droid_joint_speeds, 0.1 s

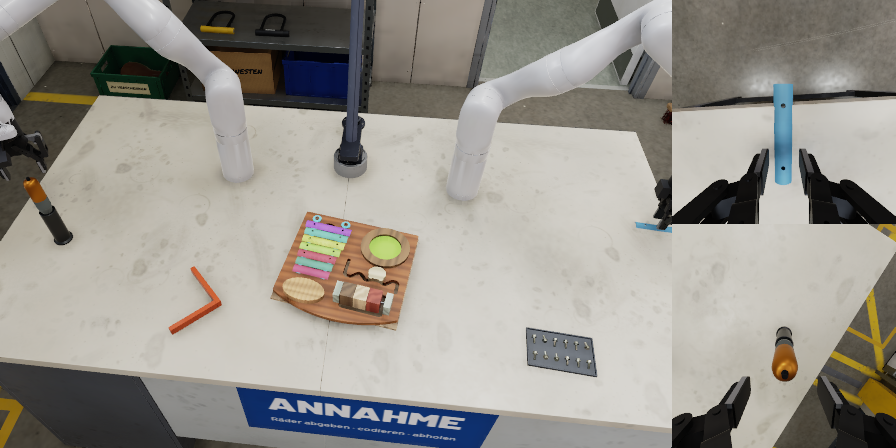R joints -72 33 -32 78 17 74 66, 359 -736 248, 0 0 -100, 45 -90 0, 70. L joints -71 47 15 90 -15 45 5, 151 846 44, -1 0 -100, 100 -6 -1, 33. Camera 1191 88 1103, -65 -7 -75, -11 99 0

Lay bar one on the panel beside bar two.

[0.00, 0.00, 0.00, 0.00, 0.00, 0.00, 0.00, 0.18, -0.07, 0.33, 0.02, -0.74, 0.00, 0.41, -0.06, 0.61]
